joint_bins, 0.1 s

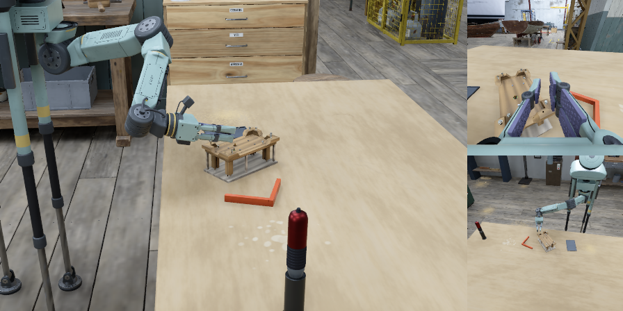R joints 18 107 118 90 139 103 -122, 758 -420 149, 95 20 -24, 21 -98 0, 16. Torso joints 610. Base. Camera 704 -1945 760, 4 91 -41, 100 -5 0

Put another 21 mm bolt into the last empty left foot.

121 131 121 132 120 127 131 21 128 128 128 128
